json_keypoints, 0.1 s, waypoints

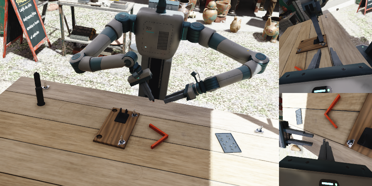R 511 43 145, -1 53 -85, 8 -85 -53, 1. L 501 134 145, 1 -84 -54, -99 7 -14, 38. Base. Camera 1760 149 982, -83 -12 -54, -19 98 8
{"right": {"points": [511.8, -19.9, 247.1, 510.3, 52.1, 150.6, 511.9, 34.7, 139.8]}, "left": {"points": [498.9, 234.3, 210.5, 472.0, 135.6, 141.4, 529.5, 131.5, 149.4]}, "base": [0.0, 0.0, 0.000]}

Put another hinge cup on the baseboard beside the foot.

{"right": {"points": [533.7, -30.2, 244.3, 529.1, 35.5, 143.5, 536.0, 19.1, 134.5]}, "left": {"points": [495.8, 262.1, 209.3, 477.0, 171.9, 128.1, 524.1, 160.1, 147.1]}, "base": [-0.7, 0.5, 0.000]}
